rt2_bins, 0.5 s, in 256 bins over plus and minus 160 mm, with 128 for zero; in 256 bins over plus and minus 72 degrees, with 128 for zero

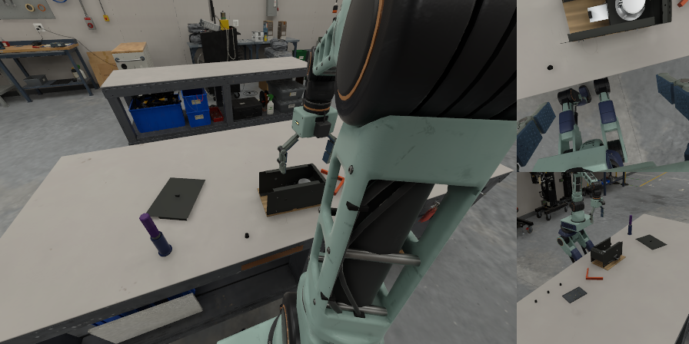R 394 -179 319, 0 0 -100, 0 -100 0, 138. Base. Camera 0 106 691, 72 -25 -65, -32 -95 0

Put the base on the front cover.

0 128 128 128 128 128 128 0 133 173 128
